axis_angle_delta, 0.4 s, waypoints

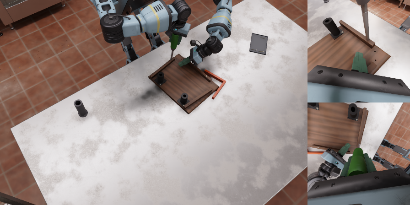R 445 -66 953, -6 -2 -100, -84 -54 6, 33. L 492 -43 792, -35 -69 -63, -68 65 -33, 0. Base. Camera 1117 -696 1961, -39 29 -88, 59 81 1

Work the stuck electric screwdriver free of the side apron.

right position: 0.1 -0.2 -0.3; rotation: -0.54 -0.84 0.07 0.6; gripper: 0.0
left position: -0.1 -0.1 -1.3; rotation: 0.96 -0.25 0.10 1.1; gripper: 0.0
base: 0.0 0.0 0.0
